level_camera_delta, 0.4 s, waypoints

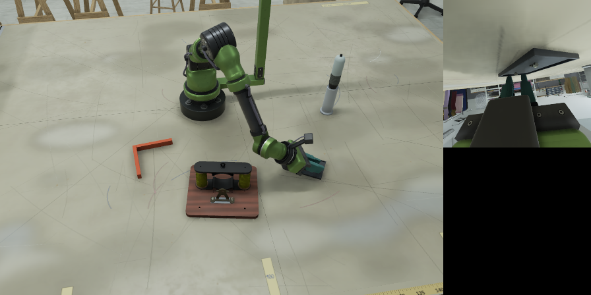R 295 865 759, 80 57 17, -20 0 98, 18. Camera 1652, 0 72 70, 100 0 0

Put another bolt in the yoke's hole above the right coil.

R500506499500500500500
